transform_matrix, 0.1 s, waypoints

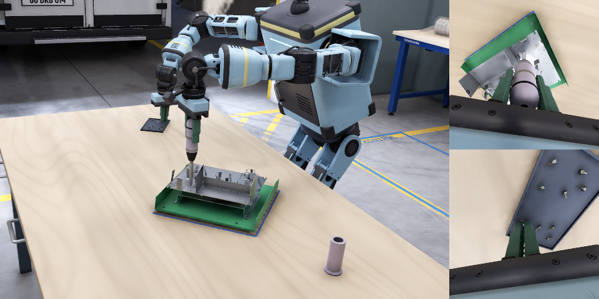R 455 -405 776, 1 -6 -100, 100 5 1, 4. L 649 316 995, -2 0 -100, 0 -100 0, 36. Base. Camera 1231 1580 1546, -44 -81 -39, -89 46 6
right matrix: -0.053 0.999 0.009 0.455 0.997 0.053 -0.062 -0.405 -0.063 0.005 -0.998 0.776; gripper: 0.004
left matrix: 1.000 0.005 -0.018 0.649 0.005 -1.000 0.000 0.316 -0.018 0.000 -1.000 0.995; gripper: 0.036
base: 0.000 0.000 0.000

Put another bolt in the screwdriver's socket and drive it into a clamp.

right matrix: -0.041 0.999 0.010 0.455 0.997 0.041 -0.062 -0.405 -0.062 0.007 -0.998 0.776; gripper: 0.000
left matrix: 1.000 0.005 -0.018 0.649 0.005 -1.000 0.000 0.316 -0.018 0.000 -1.000 0.997; gripper: 0.000
base: 0.000 -0.001 0.000
